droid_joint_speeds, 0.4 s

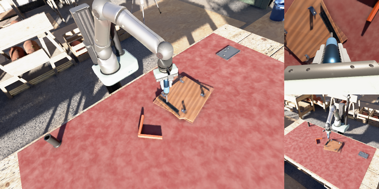R joints -6 26 9 90 -4 64 36, 568 116 171, 1 0 -100, -35 -94 0, 32. Torso joints 404. Base. Camera 1001 -239 808, -57 27 -77, 58 80 -15

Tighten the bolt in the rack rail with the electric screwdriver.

[0.00, 0.01, 0.00, 0.00, 0.00, -0.01, 0.00, 0.99, 0.000, 0.000, 0.000, 0.000]
